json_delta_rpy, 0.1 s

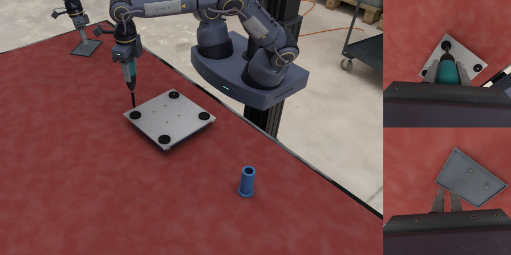R 486 -556 58, -4 20 -98, -28 -94 -18, 12. L 572 14 214, 0 0 -100, -83 -56 0, 35. Base. Camera 1029 911 872, -46 -58 -67, -79 62 0

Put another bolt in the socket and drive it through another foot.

{"right": {"position": {"x": 0.3, "y": -8.0, "z": -3.8}, "rotation": {"roll": -2.1, "pitch": 0.4, "yaw": -3.4}}, "left": {"position": {"x": 0.0, "y": 1.2, "z": -2.7}, "grip": 0.01}}
